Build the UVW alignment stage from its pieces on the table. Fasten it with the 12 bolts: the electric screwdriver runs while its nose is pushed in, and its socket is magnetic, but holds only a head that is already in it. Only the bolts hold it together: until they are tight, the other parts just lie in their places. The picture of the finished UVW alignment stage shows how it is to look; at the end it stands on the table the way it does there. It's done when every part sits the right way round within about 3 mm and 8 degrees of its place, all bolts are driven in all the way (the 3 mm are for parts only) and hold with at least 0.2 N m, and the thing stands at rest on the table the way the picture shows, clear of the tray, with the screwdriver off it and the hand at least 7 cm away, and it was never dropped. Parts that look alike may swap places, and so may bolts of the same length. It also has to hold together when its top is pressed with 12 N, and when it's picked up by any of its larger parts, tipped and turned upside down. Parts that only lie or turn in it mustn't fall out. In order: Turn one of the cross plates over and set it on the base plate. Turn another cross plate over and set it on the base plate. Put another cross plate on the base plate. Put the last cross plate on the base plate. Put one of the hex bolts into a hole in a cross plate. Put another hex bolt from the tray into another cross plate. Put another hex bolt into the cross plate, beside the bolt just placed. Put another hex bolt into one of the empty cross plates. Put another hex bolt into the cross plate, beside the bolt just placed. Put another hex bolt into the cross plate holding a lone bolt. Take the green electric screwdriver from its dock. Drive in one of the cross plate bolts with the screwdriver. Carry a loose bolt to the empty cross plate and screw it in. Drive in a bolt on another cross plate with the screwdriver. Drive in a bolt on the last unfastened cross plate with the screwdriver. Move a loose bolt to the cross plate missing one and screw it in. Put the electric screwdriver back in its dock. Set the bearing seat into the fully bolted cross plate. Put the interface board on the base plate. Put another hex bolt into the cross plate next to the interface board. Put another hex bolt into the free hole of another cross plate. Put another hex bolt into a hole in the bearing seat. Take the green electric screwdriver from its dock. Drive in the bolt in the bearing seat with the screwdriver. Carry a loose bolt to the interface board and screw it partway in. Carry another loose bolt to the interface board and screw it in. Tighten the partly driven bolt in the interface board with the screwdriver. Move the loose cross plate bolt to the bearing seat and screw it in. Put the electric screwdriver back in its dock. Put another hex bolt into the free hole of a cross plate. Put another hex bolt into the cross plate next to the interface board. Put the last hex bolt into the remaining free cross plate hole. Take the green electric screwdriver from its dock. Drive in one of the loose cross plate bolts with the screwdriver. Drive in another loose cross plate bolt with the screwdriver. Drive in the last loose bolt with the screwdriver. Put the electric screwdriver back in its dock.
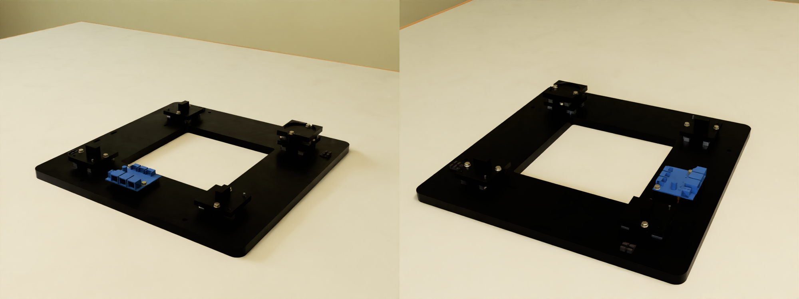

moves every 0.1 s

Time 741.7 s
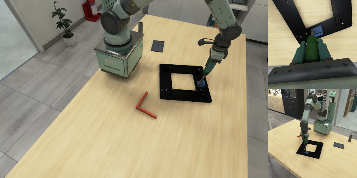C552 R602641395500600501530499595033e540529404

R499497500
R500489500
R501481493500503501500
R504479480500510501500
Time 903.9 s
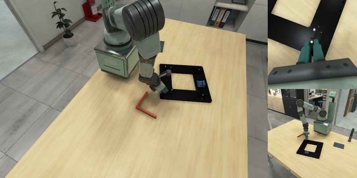C552 R548677385556581518541492409012e506551356

hold
R500499500
R499493499
R498486500500499501500
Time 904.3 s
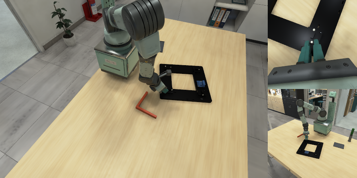C552 R547676385556581518541492409012e506549356

R502482506498491504500
R507480513496482507500
R510483517495476508500
R510489518494474508500
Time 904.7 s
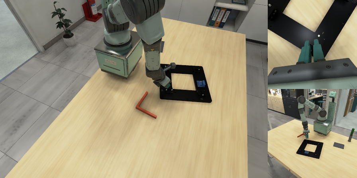C552 R550668390544586525560492421012e505539362

R510492519493474508500
R510494521492474507500
R510495521492474506500
R510495522492473505500
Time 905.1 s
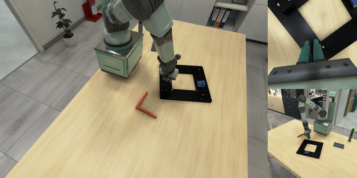C552 R554665398524593528587493451012e507539363

R510495522492472504500
R509496522492473503500
R508497522492473502500
R507497522493473501500
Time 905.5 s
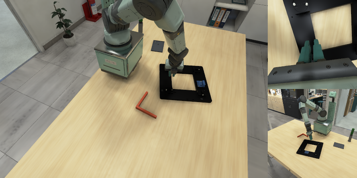C552 R558664407509597523599494490012e516539367

R507497523493473500500
R507498523493473499500e523500516
R506498523493472499500
R505499523494472499500
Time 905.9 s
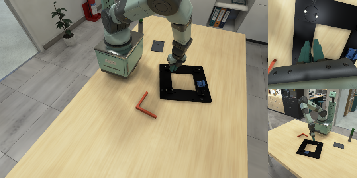C552 R561663417501599515595494531012e526539374

R505499524495472498500
R505499525496472497500e518502516
R505498526496472497500
R505499526497472498500
